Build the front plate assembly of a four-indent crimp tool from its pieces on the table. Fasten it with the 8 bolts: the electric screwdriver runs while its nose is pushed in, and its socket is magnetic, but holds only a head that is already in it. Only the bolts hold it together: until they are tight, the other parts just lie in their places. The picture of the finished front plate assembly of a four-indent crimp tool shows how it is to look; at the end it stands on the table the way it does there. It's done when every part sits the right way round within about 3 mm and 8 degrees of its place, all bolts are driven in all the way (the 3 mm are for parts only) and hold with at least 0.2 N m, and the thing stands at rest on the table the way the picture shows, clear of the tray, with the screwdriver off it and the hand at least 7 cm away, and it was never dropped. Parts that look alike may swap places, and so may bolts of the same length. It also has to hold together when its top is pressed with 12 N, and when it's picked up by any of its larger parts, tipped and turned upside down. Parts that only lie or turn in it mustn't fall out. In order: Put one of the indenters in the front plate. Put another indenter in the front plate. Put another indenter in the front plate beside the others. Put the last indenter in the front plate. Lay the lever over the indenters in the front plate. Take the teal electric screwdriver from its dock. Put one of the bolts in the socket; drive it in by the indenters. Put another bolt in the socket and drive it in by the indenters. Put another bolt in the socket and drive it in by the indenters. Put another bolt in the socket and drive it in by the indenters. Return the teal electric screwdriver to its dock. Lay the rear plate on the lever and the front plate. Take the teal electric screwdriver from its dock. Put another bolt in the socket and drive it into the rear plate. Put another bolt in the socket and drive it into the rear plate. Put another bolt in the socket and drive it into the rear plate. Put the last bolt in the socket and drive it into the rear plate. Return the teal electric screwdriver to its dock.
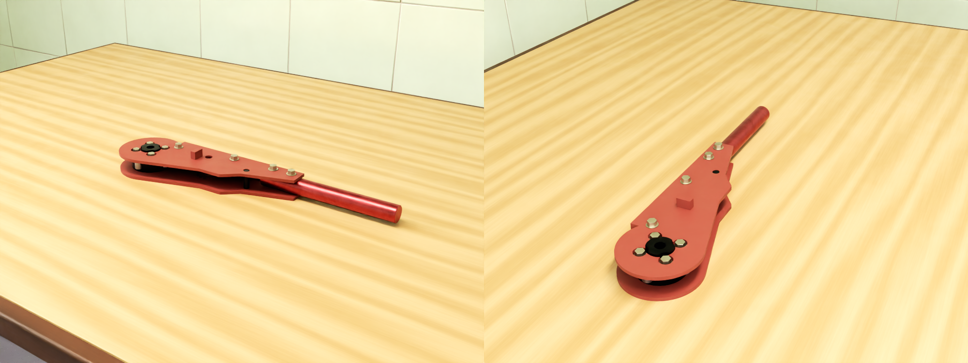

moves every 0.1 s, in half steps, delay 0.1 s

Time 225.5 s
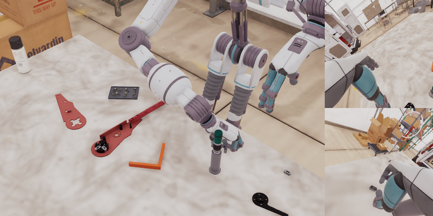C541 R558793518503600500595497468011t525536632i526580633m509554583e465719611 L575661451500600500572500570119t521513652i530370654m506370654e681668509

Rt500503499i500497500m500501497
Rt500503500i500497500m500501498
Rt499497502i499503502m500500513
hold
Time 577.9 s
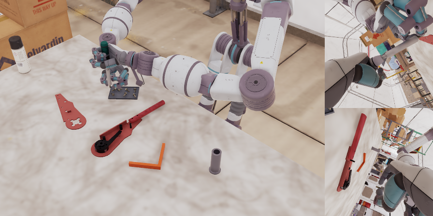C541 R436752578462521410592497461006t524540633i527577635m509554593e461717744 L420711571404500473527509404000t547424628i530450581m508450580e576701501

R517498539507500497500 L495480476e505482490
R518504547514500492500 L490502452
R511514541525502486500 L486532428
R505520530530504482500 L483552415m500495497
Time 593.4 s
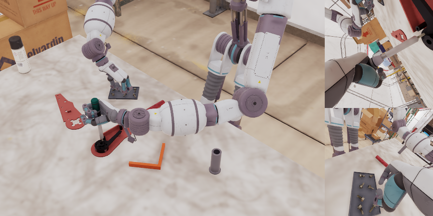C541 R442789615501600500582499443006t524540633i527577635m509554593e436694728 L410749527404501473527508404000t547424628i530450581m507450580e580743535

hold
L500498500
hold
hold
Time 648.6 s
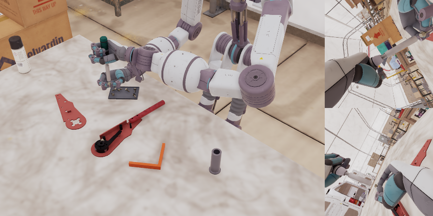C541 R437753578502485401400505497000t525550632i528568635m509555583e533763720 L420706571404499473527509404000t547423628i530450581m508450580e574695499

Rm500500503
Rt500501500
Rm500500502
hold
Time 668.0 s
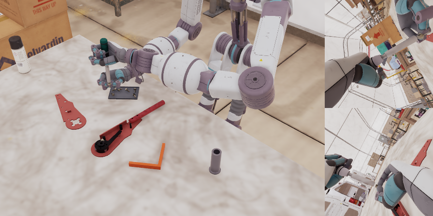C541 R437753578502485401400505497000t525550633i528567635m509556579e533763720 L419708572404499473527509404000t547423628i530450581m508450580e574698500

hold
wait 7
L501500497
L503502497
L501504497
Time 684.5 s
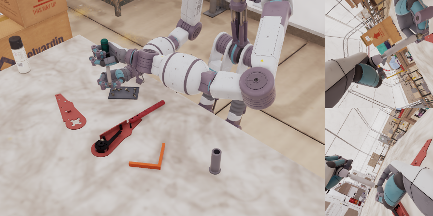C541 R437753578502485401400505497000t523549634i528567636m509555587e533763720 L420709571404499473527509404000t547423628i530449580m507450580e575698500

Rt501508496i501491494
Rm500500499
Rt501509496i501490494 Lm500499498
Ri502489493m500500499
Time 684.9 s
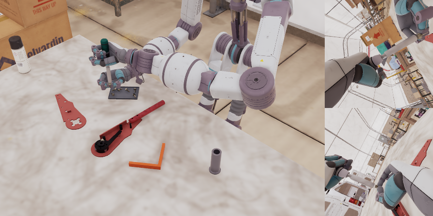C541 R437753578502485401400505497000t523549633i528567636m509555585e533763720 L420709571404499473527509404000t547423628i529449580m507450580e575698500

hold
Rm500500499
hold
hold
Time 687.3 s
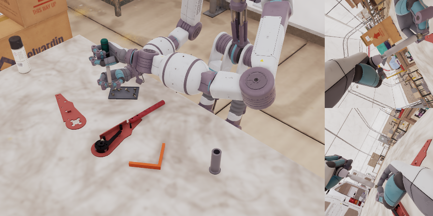C541 R437753578502485401400505497000t523549634i528567636m509555584e533763720 L420709571404499473527509404000t547423628i529449580m507450580e575698500

Ri502488492
hold
Lm501500498
Rt501509496
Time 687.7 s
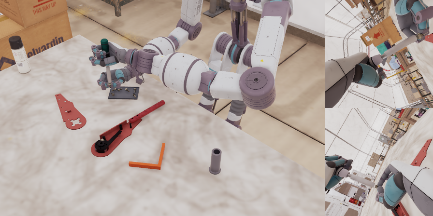C541 R437753578502485401400505497000t522549634i527567636m509555584e533763720 L420709571404499473527509404000t547423628i530449580m507450580e575698500

hold
Lm500499499
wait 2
Li500491494
hold
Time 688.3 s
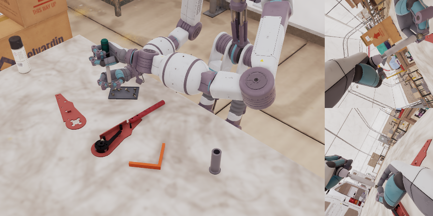C541 R437753578502485401400505497000t522549634i528567636m509555584e533763720 L420709571404499473527509404000t547423628i530449580m508450580e575698500

Rt500509496
Lm499499499
hold
hold
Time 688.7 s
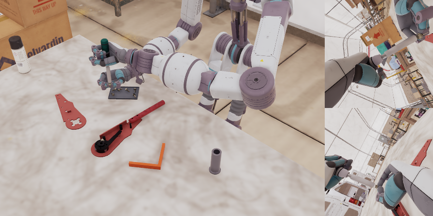C541 R437753578502485401400505497000t522549634i528567636m509555584e533763720 L420709571404499473527509404000t547423628i529449580m508450580e575698500

hold
Li502492494
Rt501508496
hold
Lm501499499
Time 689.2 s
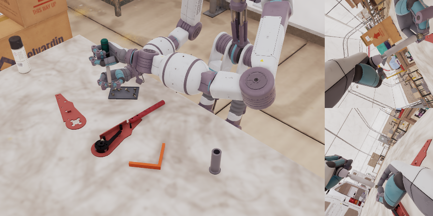C541 R437753578502485401400505497000t522549633i528567636m509555584e533763720 L420709571404499473527509404000t547423628i530449580m507450580e575698500

hold
Rt501509496
Ri503487491
Rt501510496m500500499
Ri503486490
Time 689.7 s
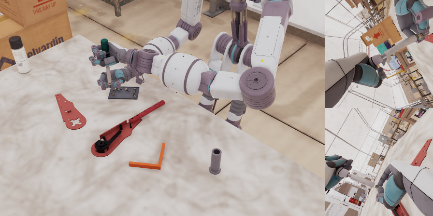C541 R437753578502485401400505497000t522549633i527567636m509555584e533763720 L420709571404499473527509404000t547423628i530449580m508450580e575698500

hold
hold
hold
Rt501511495 Li500491494
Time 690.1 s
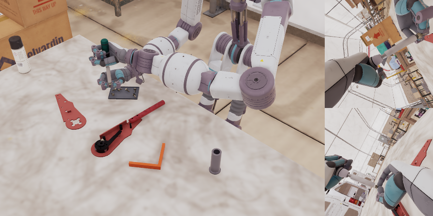C541 R437753578502485401400505497000t522549634i529567636m509555583e533763720 L420709571404499473527509404000t547423628i530449580m508450580e575698500

Ri502486490m500500499 Lm499499499
Rt501512494i502485489
Rt503512494
Rt504513494i503485489
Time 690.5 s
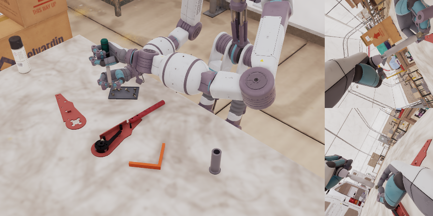C541 R437753578502485401400505497000t519550633i528566635m509555583e533763720 L420709571404499473527509404000t547423628i529449580m507450580e575698500

Rt504510496i502487491
Rt504508497i502490493 Li502492494
Rt505505498i501493495m500500501
Rt505503499i499496498m500500502 Lm501499499
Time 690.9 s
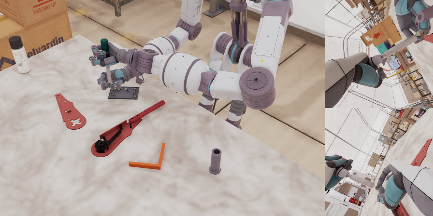C541 R437753578502485401400505498000t519550633i531565635m509555582e533763720 L420709571404499473527509404000t547423628i530449580m507450580e575698500

Rt505502499i498498498m500500503
Rm500500504
hold
Rt502504498i500495497
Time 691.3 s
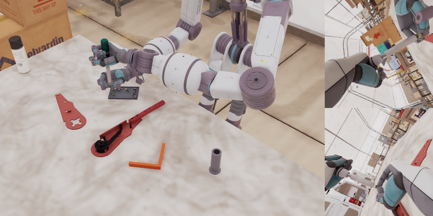C541 R437753578502485401400505497000t523548634i528567635m509554587e533763720 L420709571404499473527509404000t547423628i530449580m508450580e575698500

Rt501505498
Ri501494497
Rt502506497
Rt502507497i502493496m500500499
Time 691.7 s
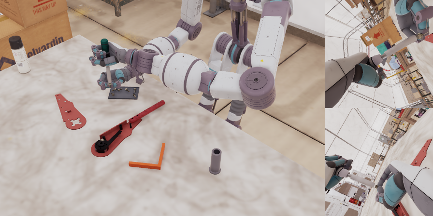C541 R437753578502485401400505497000t523549634i528567635m509555587e533763720 L420709571404499473527509404000t547423628i530449580m508450580e575698500

Lm500500498
Rt501508496i501492495
Rm500500499
Rt502509496i501491495
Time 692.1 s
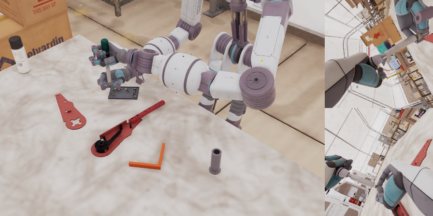C541 R437753578502485401400505497000t523549634i528567635m509555586e533763720 L420709571404499473527509404000t547423628i530449580m508450580e575698500

Ri502490494m500500499 Lm499499499
Rt502510495m500500499
hold
Rt502511494i501489493m500500499
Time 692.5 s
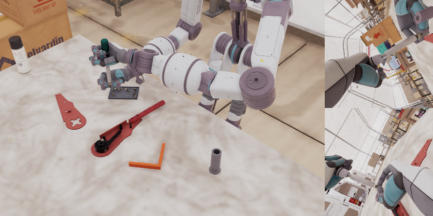C541 R437753578502485401400505497000t523549634i529567635m509555585e533763720 L420709571404499473527509404000t547423628i530449580m507450580e575698500

Rm500500499
Rt502512494 Li500491494
Rt502512493i501488492m500500499
Rt502513493m500500499 Lm501499499
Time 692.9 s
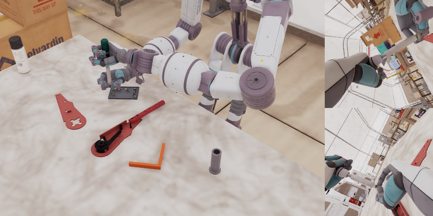C541 R437753578502485401400505497000t523549634i529567635m509555584e533763720 L420709571404499473527509404000t547423628i529449580m507450580e575698500

Ri502487492m500500498
Rt503514493i503486491
Rt503514492i503485490 Li502492494m500499499
Rt503515492
Rm500501499
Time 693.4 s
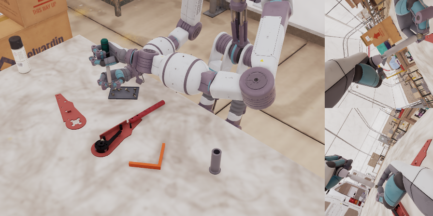C541 R437753578502485401400505497000t522549634i528567636m509555582e533763720 L420709571404499473527509404000t547423628i530449580m508450580e575698500

Rt503516491i502484489
hold
Rt503517490m500500499
Ri502483488
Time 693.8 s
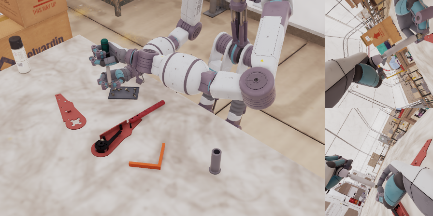C541 R437753578502485401400505497000t522549634i529567636m509556581e533763720 L420709571404499473527509404000t547423628i530449580m508450580e575698500

Rt503518490m500500499
Rt504518489i503482487m500500499
Rt504519489m500500499
Ri503481487m500500499
hold
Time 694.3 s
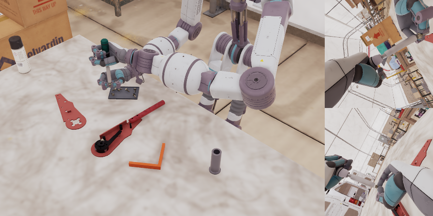C541 R437753578502485401400505497000t522549634i528567636m509555580e533763720 L420709571404499473527509404000t547423628i530449580m508450580e575698500

Ri504481486m500500499
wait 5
Rt504519489
hold
Lm500500499
hold
hold
Li500491494
hold
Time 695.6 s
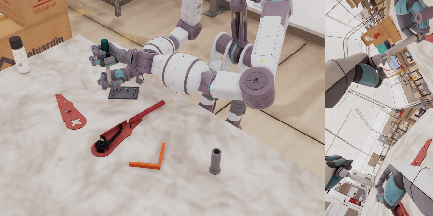C541 R437753578502485401400505497000t522549634i528567636m509555579e533763720 L420709571404499473527509404000t547423628i530449580m508450580e575698500

hold
hold
hold
Li502491494
hold
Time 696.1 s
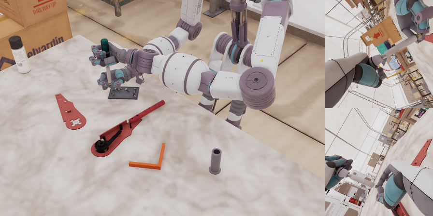C541 R437753578502485401400505497000t522549634i528567636m509555579e533763720 L420709571404499473527509404000t547423628i529449580m508450580e575698500

Lm500499499
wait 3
Rt503519489
hold
hold
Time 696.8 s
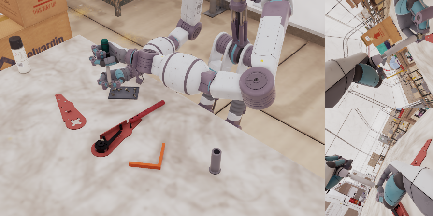C541 R437753578502485401400505497000t522549634i528567636m509555579e533763720 L420709571404499473527509404000t547423628i530449580m508450580e575698500

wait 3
Lm499499499
hold
hold
Lm500499499
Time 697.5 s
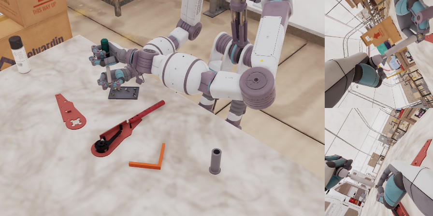C541 R437753578502485401400505497000t522549634i528567636m509555579e533763720 L420709571404499473527509404000t547423628i530449580m507450580e575698500

hold
hold
hold
Lm501499499
hold
Rt504518489
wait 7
Lm500500498
hold
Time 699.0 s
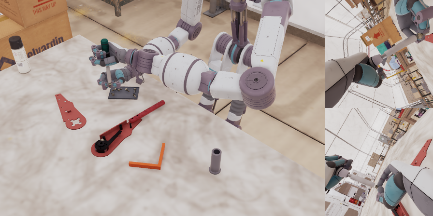C541 R437753578502485401400505497000t521549634i528567636m509555579e533763720 L420709571404499473527509404000t547423628i530449580m508450580e575698500

hold
Lm499499499
hold
hold
hold
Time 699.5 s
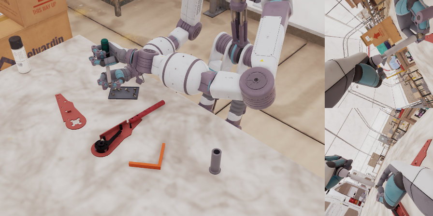C541 R437753578502485401400505497000t521549634i528567636m509555579e533763720 L420709571404499473527509404000t547423628i530449580m508450580e575698500

hold
hold
hold
Lm501499499
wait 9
Li500492494
Lm499500499
hold
hold
Rt504518490i504480485
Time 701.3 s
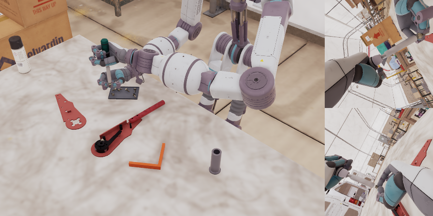C541 R437753578502485401400505497000t521549634i528567636m509555579e533763720 L420709571404499473527509404000t547423628i529449580m507450580e575698500

Li502492494
hold
Lm501500499
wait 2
Lm500499499
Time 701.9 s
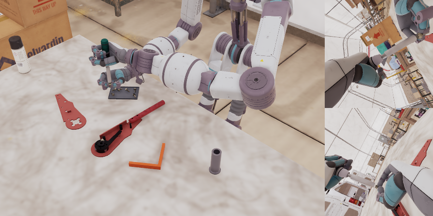C541 R437753578502485401400505497000t521549634i528567636m509555579e533763720 L420709571404499473527509404000t547423628i530449580m508450580e575698500

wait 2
R500500500501500497500
R503498501504500494500 L500496500i501491494
R503498501506500493500 L501494497
R503500501505500492500t503518490 L501494497
R503500501505500492500 L501498497
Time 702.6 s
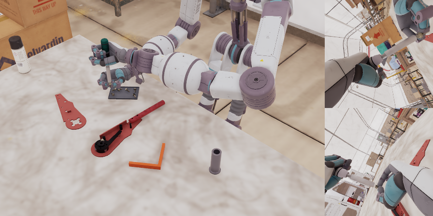C541 R437753578501488401400509498000t521549634i528567636m509555579e530762724 L420708571404499473527509404000t547423628i530449580m508450580e575697500

L499502498
L499504498
hold
hold
